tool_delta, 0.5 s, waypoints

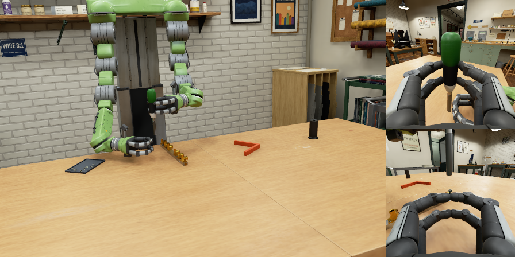R -191 413 1340, 95 0 -32, -32 -1 -95, 0, tips 18 -6 129, 18 7 130, -18 6 130, -18 -6 130. L -172 246 1340, -66 0 -75, -75 0 66, 22, tips 19 18 145, 18 -20 145, -18 -20 145, -18 18 145. Base. Camera 1242, -1 25 97, 100 5 0

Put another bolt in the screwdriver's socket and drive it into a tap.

R505500520500500500500t500503499i500492495m500492495r500507496 L501500500500500500486t499469482i499543475m499543475r499456469 B500501500
